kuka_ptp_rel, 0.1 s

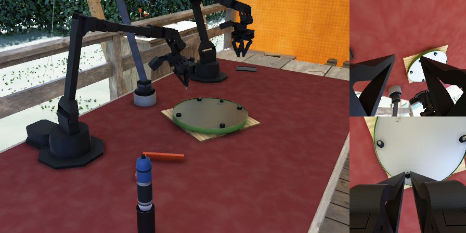R joints 73 14 89 -8 63 26, 225 -26 140, 19 20 -96, 75 -66 1, 8. L joints 18 -25 123 17 70 64, 297 334 190, 12 -33 -94, 76 -58 30, 44. Camera 879 -1085 589, -50 75 -43, 83 55 0

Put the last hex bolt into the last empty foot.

R: PTP_REL {A1 -1.31, A2 -0.09, A3 0.30, A4 1.94, A5 2.93, A6 -2.10}
R: GRIP(3.4)
